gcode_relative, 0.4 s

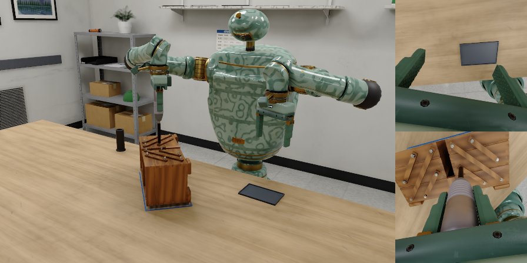R 479 -181 317, 0 0 -100, -71 -70 0, 35. L 454 249 273, -1 0 -100, -34 -94 0, 100. Base. Camera 1439 567 626, -81 -49 -32, -52 85 2

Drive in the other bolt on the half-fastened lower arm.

T1 G91 G1 X-0.7 Y-0.1 Z-1.6 A0.0 B0.0 C0.0 S24.8
